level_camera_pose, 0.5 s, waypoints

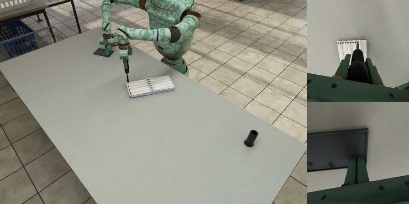R -389 947 1553, -7 94 -34, 98 0 -20, 3. L -178 767 1122, 0 100 -1, 1 1 100, 34. Base. Camera 965, -1 70 72, 100 1 0
R403737638493594466598500480003 L456692531500600499501501600034 B500500500

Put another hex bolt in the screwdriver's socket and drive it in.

R403737638493594467598500480000 L456691531500600499501501600024 B500499500
